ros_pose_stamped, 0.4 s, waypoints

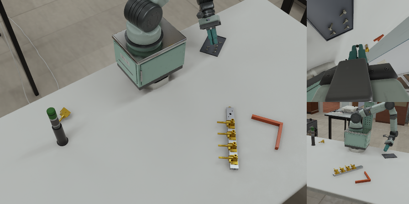R 63 334 84, 72 -24 -65, 62 65 44, 8. Camera 962 -648 1276, -50 35 -79, 57 82 0
pose: {position: {x: 0.0634, y: 0.3340, z: 0.0840}, orientation: {x: 0.415, y: 0.809, z: 0.064, w: 0.411}}
gripper: {position: 0.0084}

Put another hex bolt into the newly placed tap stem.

pose: {position: {x: 0.1137, y: 0.2951, z: 0.0936}, orientation: {x: 0.608, y: 0.698, z: 0.131, w: 0.355}}
gripper: {position: 0.0000}
